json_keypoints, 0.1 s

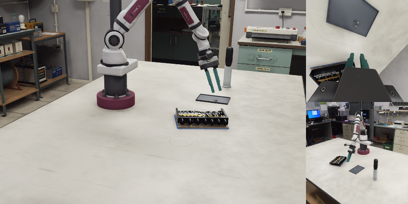R 425 119 84, 37 -13 -92, 90 30 32, 19. Camera 661 -1350 532, -32 89 -33, 94 34 1
{"arm": {"points": [380.7, 134.4, 194.7, 407.3, 113.3, 78.0, 442.2, 125.0, 90.2]}}

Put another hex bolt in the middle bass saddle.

{"arm": {"points": [396.3, 154.4, 192.3, 405.4, 142.6, 71.5, 445.0, 150.7, 80.7]}}
